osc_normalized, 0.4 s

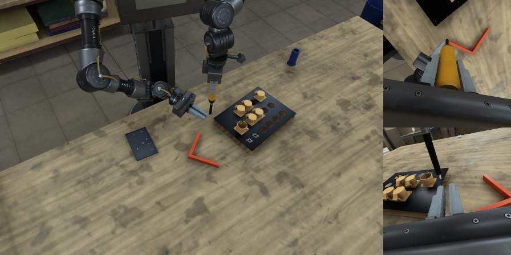R 537 56 105, 75 63 -19, 64 -76 0, 9. L 552 78 282, 0 0 -100, 91 -42 0, 30. Base. Camera 1242 -256 1047, -56 21 -80, 31 95 3

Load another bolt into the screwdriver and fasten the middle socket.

[-0.042, -0.259, -0.002, -0.034, 0.293, -0.198, 0.83, 0.065, 0.467, -0.042, 0.000, 0.000, 0.000, 1.00, 0.000, 0.000, 0.000]
